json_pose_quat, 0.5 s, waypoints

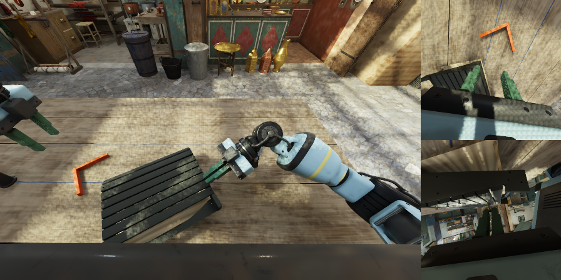R 376 5 145, -41 78 -46, -89 -46 0, 6. L 434 437 256, 0 0 -100, 100 6 0, 46. Base. Head 0 50. Camera 194 0 537, 64 0 -77, 0 -100 0
{"right": {"position": [0.376, 0.005, 0.145], "rotation": [0.268, -0.732, 0.443, 0.444], "gripper": 0.006}, "left": {"position": [0.434, 0.437, 0.256], "rotation": [0.001, 0.685, 0.728, 0.001], "gripper": 0.046}, "base": [0.000, 0.000, 0.000], "head": [0.002, 0.874]}

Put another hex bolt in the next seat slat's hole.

{"right": {"position": [0.389, 0.014, 0.142], "rotation": [0.260, -0.734, 0.449, 0.439], "gripper": 0.000}, "left": {"position": [0.433, 0.437, 0.256], "rotation": [0.003, 0.685, 0.728, -0.002]}, "head": [0.000, 0.874]}
